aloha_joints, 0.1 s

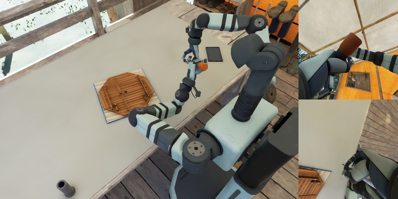R joints 141 32 49 91 69 -61 98, 474 -166 197, 27 69 -68, -65 -39 -65, 0, tips 15 33 90, 16 44 92, 6 37 59, -8 35 52. L joints 84 11 65 112 -68 4 -67, 341 -166 295, -28 -93 25, -60 -3 -80, 0, tips 30 -53 86, 17 -31 58, 5 -30 57, -8 -29 52. Torso joints 577. Base. Camera -74 531 994, 48 -39 -79, -66 -75 -4
[1.463, 0.191, 1.135, 1.963, -1.193, 0.068, -1.173, 0.00, 0.030, -0.053, 0.086, 0.017, -0.031, 0.058, 0.005, -0.030, 0.057, -0.008, -0.029, 0.052, 2.465, 0.550, 0.862, 1.581, 1.206, -1.063, 1.719, 0.00, 0.015, 0.033, 0.090, 0.016, 0.044, 0.092, 0.006, 0.037, 0.059, -0.008, 0.035, 0.052, 0.577, 0.000, 0.000, 0.000]

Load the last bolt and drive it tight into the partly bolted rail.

[1.468, 0.193, 1.135, 1.965, -1.190, 0.070, -1.173, 0.01, 0.028, -0.055, 0.085, 0.018, -0.039, 0.047, 0.005, -0.039, 0.048, -0.009, -0.038, 0.045, 2.468, 0.550, 0.862, 1.581, 1.207, -1.066, 1.719, 0.00, 0.015, 0.034, 0.089, 0.016, 0.043, 0.091, 0.006, 0.037, 0.058, -0.008, 0.035, 0.052, 0.578, 0.000, 0.000, 0.000]
